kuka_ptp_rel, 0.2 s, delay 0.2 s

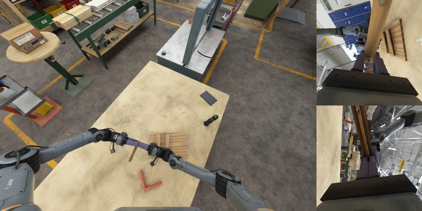R joints 10 17 -78 70 15 45 88, 299 129 162, 32 92 23, -46 -6 89, 6. L joints 45 53 -100 84 -20 56 82, 307 152 168, -22 -95 -20, 46 8 -88, 28. Torso joints 579. Base. Head 0 64. Camera 222 0 930, 44 0 -90, 0 -100 0

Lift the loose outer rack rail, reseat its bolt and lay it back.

R: GRIP(6.7)
L: GRIP(0.0)
